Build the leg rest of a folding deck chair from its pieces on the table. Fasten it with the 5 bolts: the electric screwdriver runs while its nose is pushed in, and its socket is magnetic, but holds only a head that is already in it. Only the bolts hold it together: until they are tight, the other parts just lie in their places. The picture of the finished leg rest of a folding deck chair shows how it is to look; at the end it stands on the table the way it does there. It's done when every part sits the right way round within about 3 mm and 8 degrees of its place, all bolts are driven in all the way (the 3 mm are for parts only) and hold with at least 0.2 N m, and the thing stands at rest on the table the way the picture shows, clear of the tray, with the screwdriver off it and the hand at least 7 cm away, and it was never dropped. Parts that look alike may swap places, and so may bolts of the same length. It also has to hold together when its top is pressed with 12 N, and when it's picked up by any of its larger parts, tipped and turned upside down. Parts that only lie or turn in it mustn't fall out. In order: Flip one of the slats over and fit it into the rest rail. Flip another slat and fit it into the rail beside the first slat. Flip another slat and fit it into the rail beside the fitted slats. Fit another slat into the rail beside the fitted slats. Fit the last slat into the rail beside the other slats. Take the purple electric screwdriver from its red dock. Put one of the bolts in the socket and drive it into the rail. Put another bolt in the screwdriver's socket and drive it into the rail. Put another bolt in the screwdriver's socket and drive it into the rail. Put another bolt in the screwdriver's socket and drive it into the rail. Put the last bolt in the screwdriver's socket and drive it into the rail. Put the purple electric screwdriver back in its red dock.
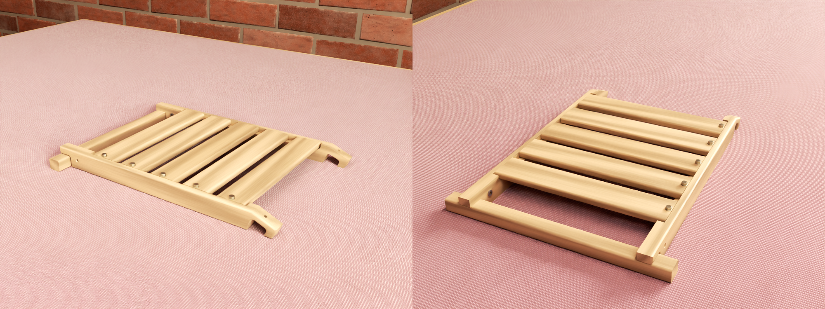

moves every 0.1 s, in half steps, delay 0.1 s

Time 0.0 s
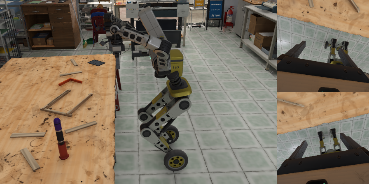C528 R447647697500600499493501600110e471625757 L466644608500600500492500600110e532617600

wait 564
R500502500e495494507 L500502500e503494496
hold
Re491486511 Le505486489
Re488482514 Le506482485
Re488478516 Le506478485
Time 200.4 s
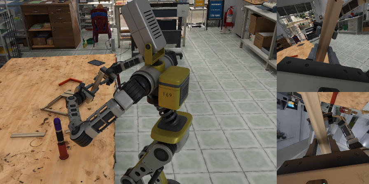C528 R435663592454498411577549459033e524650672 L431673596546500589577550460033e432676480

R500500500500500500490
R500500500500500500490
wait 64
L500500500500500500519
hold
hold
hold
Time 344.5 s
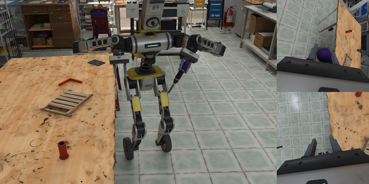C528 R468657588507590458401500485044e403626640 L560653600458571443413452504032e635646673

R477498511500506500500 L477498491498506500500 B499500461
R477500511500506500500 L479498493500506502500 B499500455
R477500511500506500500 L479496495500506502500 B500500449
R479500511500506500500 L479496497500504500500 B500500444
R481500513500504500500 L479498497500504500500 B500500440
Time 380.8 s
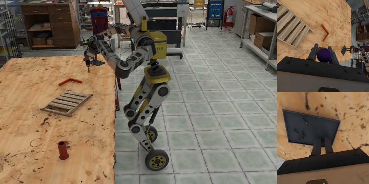C528 R389725835500600500403500524014e456643826 L404653666444570544508451587032e474644589

hold
R500504500500500500495
hold
R500506500500500500497
hold
R500504500500500500497
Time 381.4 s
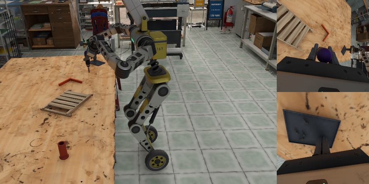C528 R389725835500600500403500524002e456643826 L404653666444570544508451587032e474644589

hold
hold
R500504500500500500504
hold
hold
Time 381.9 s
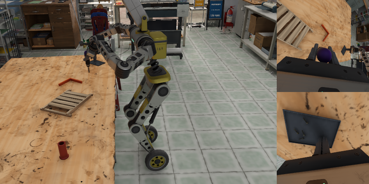C528 R389725835500600500403500524002e456643826 L404653666444570544508451587032e474644589

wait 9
R500502500
R500494500
R500484498500498500500
R499472494498494500500
R502466482496486501500
R504466467494476499500
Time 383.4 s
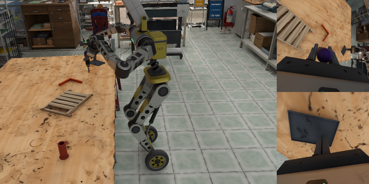C528 R389721834500600499402500521002e457642827 L404653666445570544508451587032e474644589

R505468449490462499500
R507474430486450502500
R507482418484440502500
R509484412482434504500
R510486406481432507500
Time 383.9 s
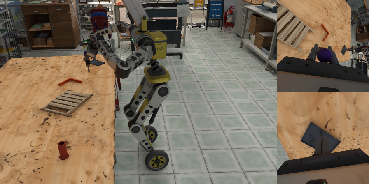C528 R391714817502599488403499477002e460640828 L404653666445570544508451587032e474644589

R512488406481430509500
R510488406479430509500
R508488406479432511500
R508486406478432515500
R508484406478432517500
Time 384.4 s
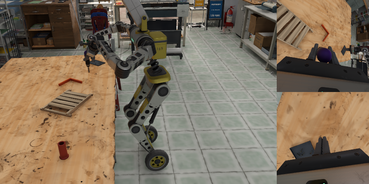C528 R393710792506596473437482425002e458640827 L404653666445570544508451587032e474644589

R510484408478434519500e485500492
R510486408477436523500
R510486408475436525500
R512486408477436525500
R510486406477438527500
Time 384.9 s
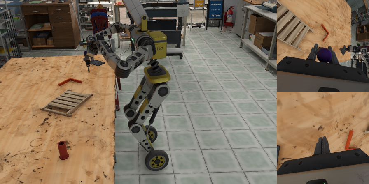C528 R396706766508590457497457410002e454641825 L404653666445570544508451587032e474644589

R510486406476438529500
R512484406474440532500
R510482406474442536500e473508479
R510484406475442538500
R508482406475444538500
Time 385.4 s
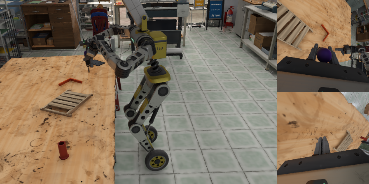C528 R399702741511582443557448437002e447645820 L404653666444570544508451587032e474643589

R510484406473446540500
R510484406473446542500
R508484408474448544500
R506484410474450544500
R507486414475456542500
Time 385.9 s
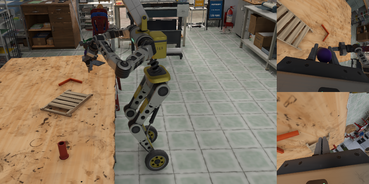C528 R401698715514571431594469487002e439651811 L404653666445570544508451587032e474643589

R505486419477462537500e472520459
R506490427482470531500
R507492434487480524500
R509496446492488515500
R509498460495494507500
